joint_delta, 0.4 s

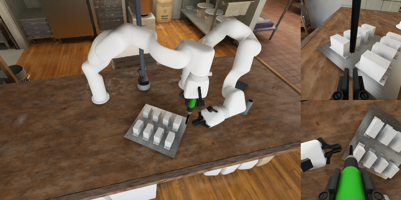R joints 45 36 6 59 -3 85 60, 482 150 1040, 0 1 -100, -16 -99 -1, 34. L joints -58 37 45 130 55 60 -143, 477 215 846, 3 -96 -28, -100 -5 8, 6. Camera 989 -172 1624, -68 16 -71, 22 98 0

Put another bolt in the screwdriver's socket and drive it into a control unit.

R481426517573499500405466 L452313466561509552789502
